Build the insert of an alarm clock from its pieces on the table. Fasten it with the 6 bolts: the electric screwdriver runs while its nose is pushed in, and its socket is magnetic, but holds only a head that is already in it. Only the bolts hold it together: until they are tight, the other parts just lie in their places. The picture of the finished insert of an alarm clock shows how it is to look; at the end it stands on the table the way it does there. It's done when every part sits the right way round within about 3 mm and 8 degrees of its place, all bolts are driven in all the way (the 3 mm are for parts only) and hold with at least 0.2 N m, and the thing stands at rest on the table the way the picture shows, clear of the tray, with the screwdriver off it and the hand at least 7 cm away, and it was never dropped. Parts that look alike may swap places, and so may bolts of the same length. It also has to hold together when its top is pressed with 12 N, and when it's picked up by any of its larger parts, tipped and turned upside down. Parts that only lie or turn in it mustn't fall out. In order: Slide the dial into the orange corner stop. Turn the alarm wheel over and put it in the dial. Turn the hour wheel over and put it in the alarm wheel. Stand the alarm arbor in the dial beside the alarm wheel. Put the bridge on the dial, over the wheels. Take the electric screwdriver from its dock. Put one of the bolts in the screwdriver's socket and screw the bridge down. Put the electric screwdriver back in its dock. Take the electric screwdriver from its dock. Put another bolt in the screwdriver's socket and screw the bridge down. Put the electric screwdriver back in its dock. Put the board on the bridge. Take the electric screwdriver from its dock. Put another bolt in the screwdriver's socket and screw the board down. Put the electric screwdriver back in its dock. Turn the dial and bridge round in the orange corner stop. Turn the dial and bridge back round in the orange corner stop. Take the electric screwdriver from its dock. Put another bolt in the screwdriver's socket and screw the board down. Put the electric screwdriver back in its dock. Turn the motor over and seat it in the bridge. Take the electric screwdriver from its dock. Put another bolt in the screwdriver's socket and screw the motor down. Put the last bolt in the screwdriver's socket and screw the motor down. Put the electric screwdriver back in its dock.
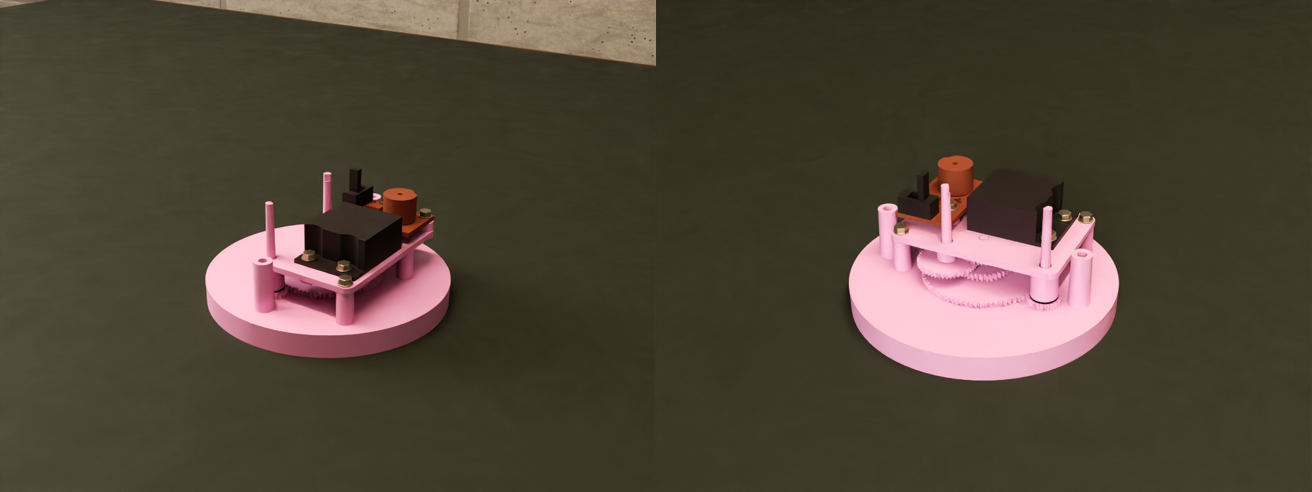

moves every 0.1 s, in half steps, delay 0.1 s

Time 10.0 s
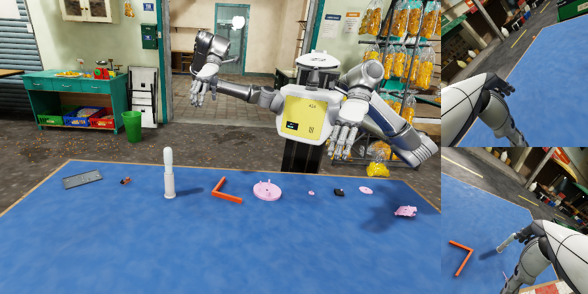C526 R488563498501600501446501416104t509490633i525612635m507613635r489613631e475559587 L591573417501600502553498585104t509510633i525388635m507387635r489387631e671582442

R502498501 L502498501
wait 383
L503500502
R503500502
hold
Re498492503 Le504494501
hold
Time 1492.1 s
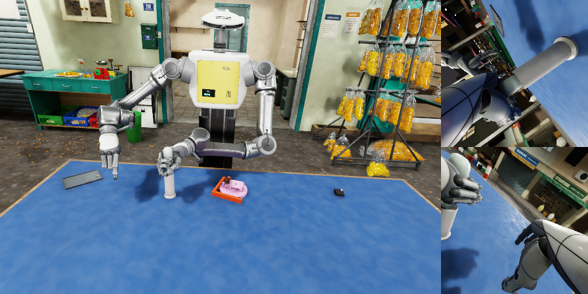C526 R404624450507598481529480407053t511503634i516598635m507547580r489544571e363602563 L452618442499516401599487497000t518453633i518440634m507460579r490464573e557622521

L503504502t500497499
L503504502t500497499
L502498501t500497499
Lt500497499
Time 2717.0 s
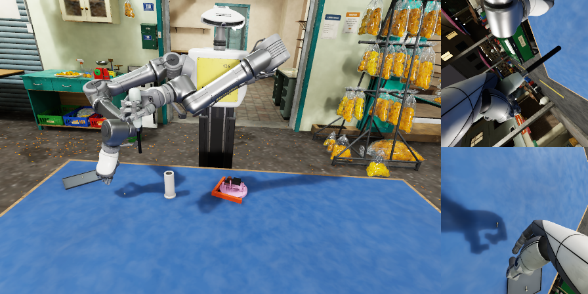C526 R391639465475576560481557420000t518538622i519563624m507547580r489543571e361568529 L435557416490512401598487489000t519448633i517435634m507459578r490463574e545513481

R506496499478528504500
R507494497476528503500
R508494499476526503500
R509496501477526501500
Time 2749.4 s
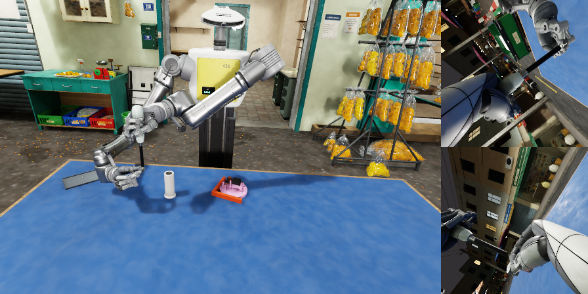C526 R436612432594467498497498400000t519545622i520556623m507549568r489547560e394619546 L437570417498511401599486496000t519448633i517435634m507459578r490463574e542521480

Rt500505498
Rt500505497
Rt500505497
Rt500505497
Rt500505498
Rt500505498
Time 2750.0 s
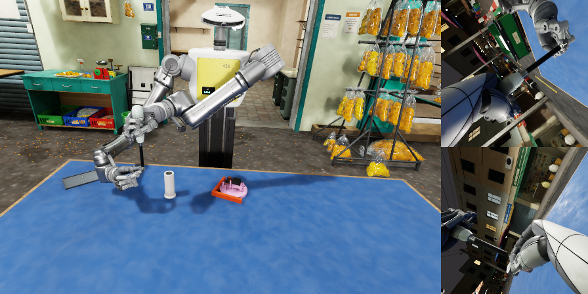C526 R436612432594467498497498400000t519545622i520556623m507549568r489547560e394619546 L437570417498511401599486496000t519448633i517435634m507459578r490463574e542521480

Rt500505498
Rt500505498
Rt500505498
Rt500505498
Rt500505497
Rt500505497
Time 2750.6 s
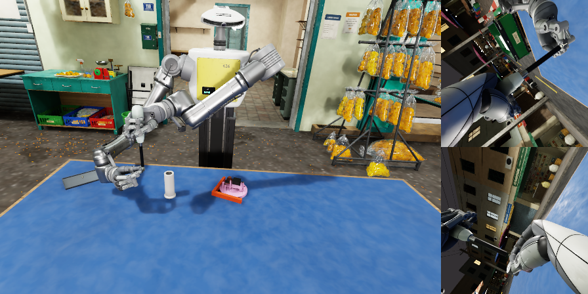C526 R436612432594467498497498400000t519545622i520556623m507549568r489547560e394619546 L437570417498511401599486496000t519448633i517435634m507459578r490463574e542521480

Rt500505497
R503496502t500505498
R503494502t500505498
R502492504t500505498
R502492504t500505498
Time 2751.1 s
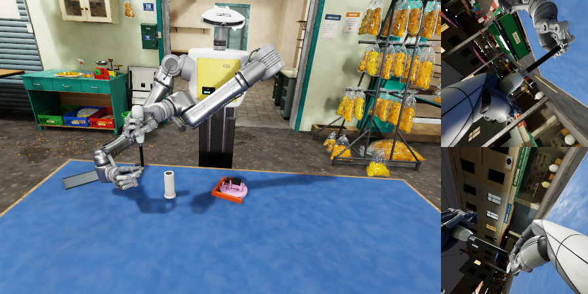C526 R436611432594467498497498400000t519545622i520556623m507549568r489547560e394619546 L437570417498511401599486496000t519448633i517435634m507459578r490463574e542521480

R502494504t500505498
Rt500505498
Rt500505497
Rt500505497
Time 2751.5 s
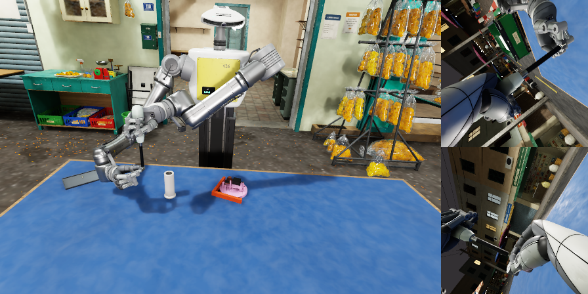C526 R436611432594467498497498400000t519545622i520556623m507549568r489547560e394619546 L437570417498511401599486496000t519448633i517435634m507459578r490463574e542521480

Rt500505497
Rt499505498
Rt499505498
Rt499505498
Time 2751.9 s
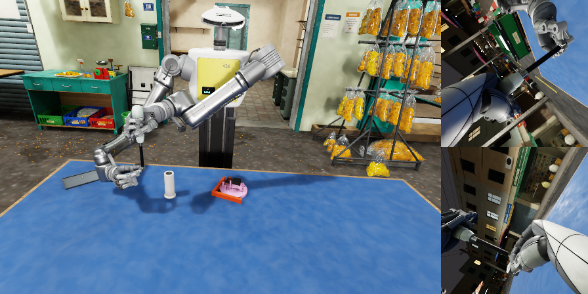C526 R436611432594467498497498400000t519545622i520556623m507549568r489547560e394619546 L437570417498511401599486496000t519448633i517435634m507459578r490463574e542521480

Rt499505498
Rt499505498
Rt499505497
Rt499505497
Rt499505497
Rt499505498
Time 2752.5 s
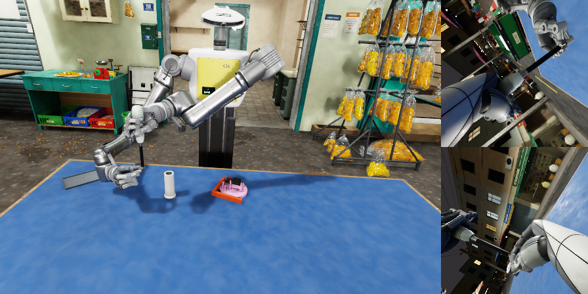C526 R436611432594467498497498400000t519545622i520556623m507549568r489547560e394619546 L437570417498511401599486496000t519448633i517435634m507459578r490463574e542521480

Rt499505498
Rt499505498
Rt499505498
Rt499505498
Rt499505498
Rt499505497
Rt499505497
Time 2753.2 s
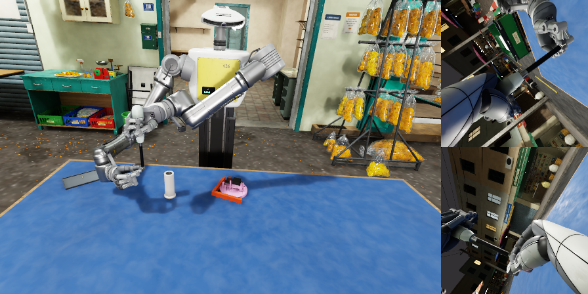C526 R436611432594467498497498400000t519545622i520556623m507549568r489547560e394619546 L437570417498511401599486496000t519448633i517435634m507459578r490463574e542521480

Rt499505497
Rt499505498
Rt499505498
R503496502t499505498
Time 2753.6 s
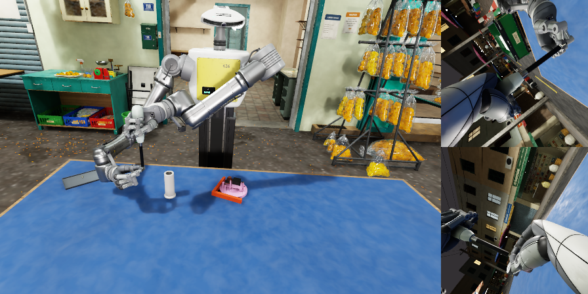C526 R436611432594467498497498400000t519545622i520556623m507549568r489547560e394619546 L437570417498511401599486496000t519448633i517435634m507459578r490463574e542521480

Rt499505498
Rt499505498
Rt499505497
Rt499505497
Rt499505497
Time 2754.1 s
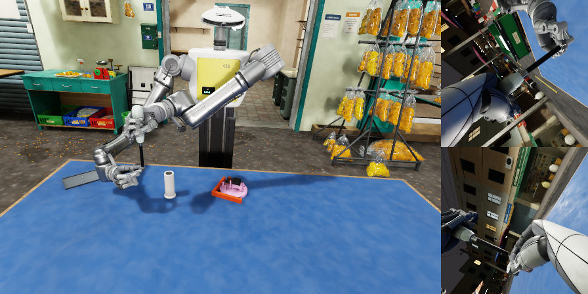C526 R436611432594467498497498400000t519545622i520556623m507549568r489547560e394619546 L437570417498511401599486496000t519448633i517435634m507459578r490463574e542521480

Rt499505498
Rt499505498
Rt499505498
Rt499505498
Rt499505498
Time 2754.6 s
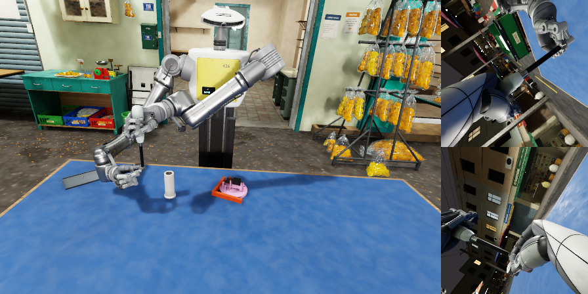C526 R436611432594467498497498400000t519545622i520556623m507549568r489547560e394619546 L437570417498511401599486496000t519448633i517435634m507459578r490463574e542521480

Rt499505498
Rt499505497
Rt499505497
Rt499505497
Rt499505498
Rt499505498
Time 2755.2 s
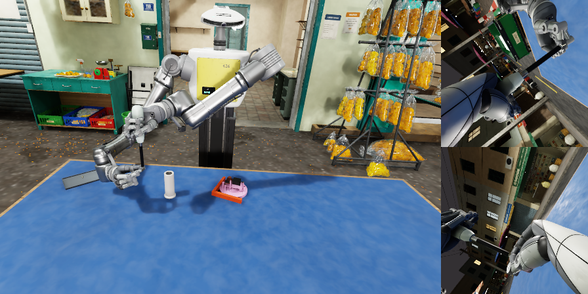C526 R436611432594467498497498400000t519545622i520556623m507549568r489547560e394619546 L437570417498511401599486496000t519448633i517435634m507459578r490463574e542521480

Rt499505498
Rt499505498
Rt499505498
Rt499505497
Rt499505497
Rt499505497
